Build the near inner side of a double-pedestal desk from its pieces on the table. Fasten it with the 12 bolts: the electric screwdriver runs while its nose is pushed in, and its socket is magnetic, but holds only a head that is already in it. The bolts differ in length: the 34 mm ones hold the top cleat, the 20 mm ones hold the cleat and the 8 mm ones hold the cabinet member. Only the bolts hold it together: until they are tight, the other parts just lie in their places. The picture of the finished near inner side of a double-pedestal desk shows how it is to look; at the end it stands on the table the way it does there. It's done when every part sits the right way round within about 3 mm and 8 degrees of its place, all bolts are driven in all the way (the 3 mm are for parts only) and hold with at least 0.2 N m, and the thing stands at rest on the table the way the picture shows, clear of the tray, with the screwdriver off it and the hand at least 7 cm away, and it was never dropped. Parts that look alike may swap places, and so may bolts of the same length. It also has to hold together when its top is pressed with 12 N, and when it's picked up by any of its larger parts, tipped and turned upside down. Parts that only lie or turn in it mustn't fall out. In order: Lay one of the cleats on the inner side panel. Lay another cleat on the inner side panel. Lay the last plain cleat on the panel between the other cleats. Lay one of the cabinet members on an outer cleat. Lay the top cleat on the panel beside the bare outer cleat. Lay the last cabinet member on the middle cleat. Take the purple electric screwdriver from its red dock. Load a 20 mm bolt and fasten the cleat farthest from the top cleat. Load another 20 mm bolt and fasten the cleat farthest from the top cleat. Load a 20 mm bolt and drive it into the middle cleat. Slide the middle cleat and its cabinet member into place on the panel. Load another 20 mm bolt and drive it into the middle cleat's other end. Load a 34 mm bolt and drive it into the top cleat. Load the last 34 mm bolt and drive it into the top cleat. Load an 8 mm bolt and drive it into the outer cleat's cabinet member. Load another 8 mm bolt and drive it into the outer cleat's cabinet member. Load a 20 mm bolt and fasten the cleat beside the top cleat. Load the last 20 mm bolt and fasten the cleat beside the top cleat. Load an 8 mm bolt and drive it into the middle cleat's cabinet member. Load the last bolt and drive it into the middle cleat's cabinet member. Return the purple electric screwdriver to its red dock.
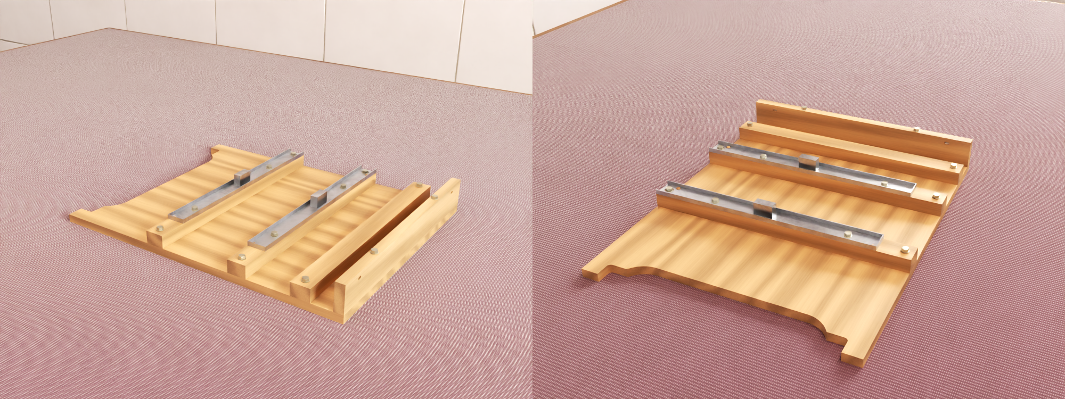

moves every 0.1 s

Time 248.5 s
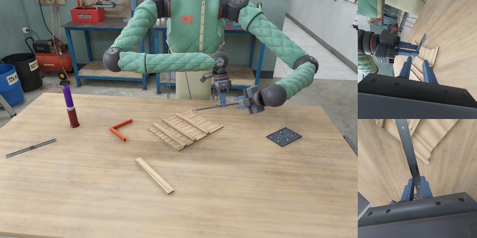C532 R559660532515596475498526597018e426610563 L571646516452553570529585456028e670624582

R450519497516538500500 L514502494483500488500
R449521498516540501500 L516507498476500484500
R451523498514540503500 L519511500470500480500
R460523499511533504500 L520514502468500477500
R469523499509526504500 L519514503468499477500
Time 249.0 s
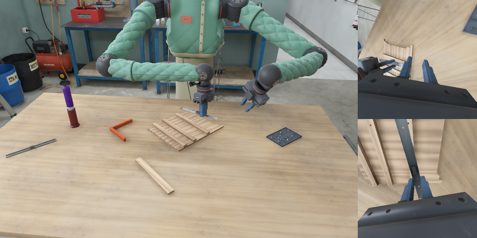C532 R533673530501600496565502576018e414621572 L581652514478592532552539424028e680614586

R478524499506519503500 L516511502470500479500
R487521500503511502500 L512508501477500484500
R494518500501505501500 L508505501484500489500
R498513500 L505503501490500493500
R500508501
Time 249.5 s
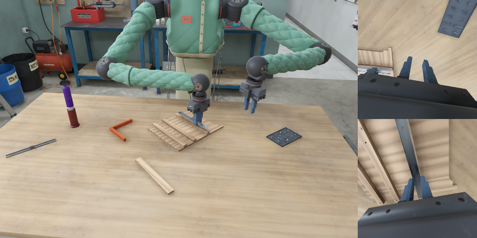C532 R529683529499600501575501566018e412626576 L586656514499600501556502417028e686610591

R500504501
R499501501
hold
hold
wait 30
R500500501
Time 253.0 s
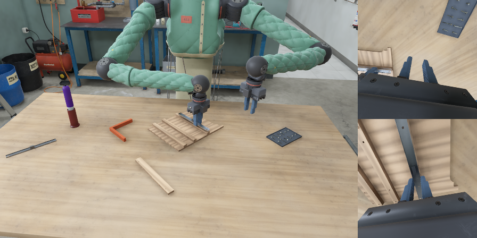C532 R529684529499600500575501566018e412627577 L586656514500600501556500417028e687610591

R500501502501500499500
R500502502
R499502501
hold
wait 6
R500499501
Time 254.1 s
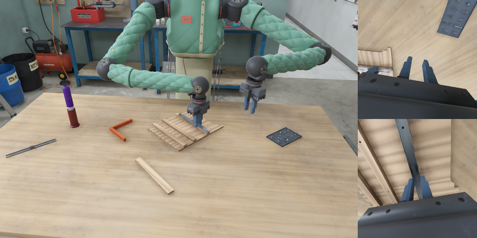C532 R529686529500600501575499566018e412628577 L586656514500600501556500417028e687610591

R500502502
R500504502
hold
hold
hold
hold
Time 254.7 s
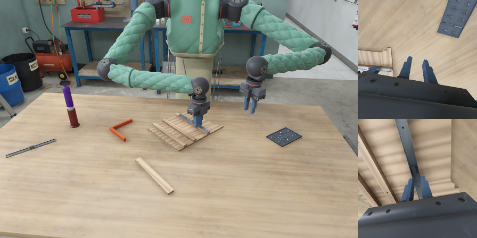C532 R529687529500600501575499566018e412628577 L586656514500600501556500417028e686610591

hold
hold
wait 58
L496497499
R499500501500500500514 L491495495501500501503
R499500501500500500509 L483491489503500502500
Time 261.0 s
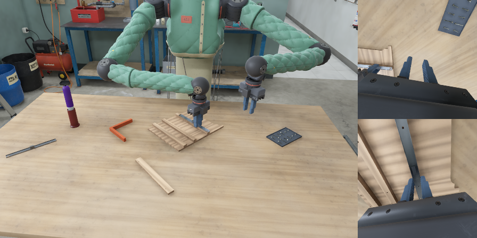C532 R529687529500600501575499566018e412628577 L585655513499600501556501417028e685610589

L475487483505500503500e474502474
R499499501 L466482477506500504500
L459478472507500505500
R500496501 L456477470508500506500
R500492501 L457476470508500506500
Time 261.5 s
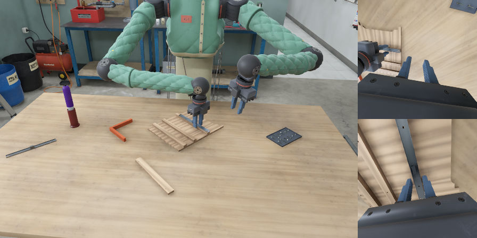C532 R529686529500600501575499566027e412628577 L565646499490598515556518419031e668611574

R499486500 L456475470508500506500
R497482499500500500520 L456475470508500506500
R494479493 L456476469508500506500e450482464
R490477485500501500500 L456477469508500506500e450475465
R484477474 L457476468508500506500
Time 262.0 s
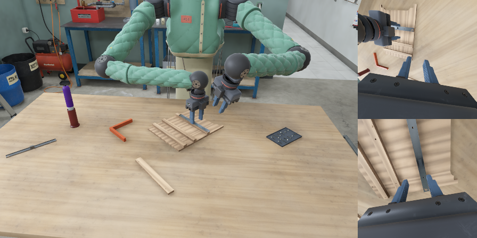C532 R526676524499600501575500566047e411623575 L542633481480593530552537423031e644605556

R479481465 L457477470507500506500
R474486458500501500500 L461479473507500505500e443487476
R471490454 L466482477506500504500e451478478
R470495452499501500500 L475486483504500503500e462478484
R471497452 L484489490502500502500
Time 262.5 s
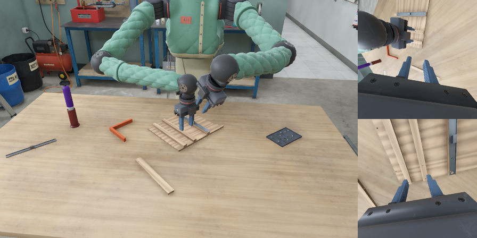C532 R514672503499600502576499565047e408616573 L526626469474587541549548428031e621595545

R471497452499501500500 L492493496501500502500
R471499452 L497497499
R471499451499501500500
R471499452499501500500
R470500451499501500500
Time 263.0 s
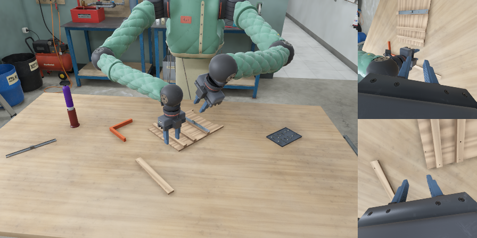C532 R496672475500600502577499563047e411611569 L524624467472587542548550428031e618594544

R472501453499501500500
R472503452 L500498502
R474506454499501500500
R476511459
R480514466498501500500
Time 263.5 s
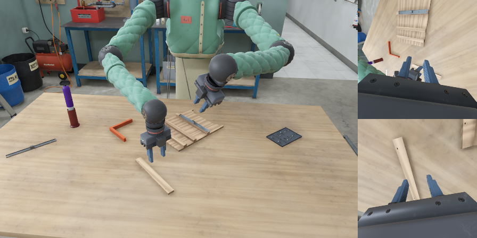C532 R483676451500600502578499562047e422607563 L524624467472587541548550428031e619594544

R487516477
R491515486
R496512494
R498508499
hold
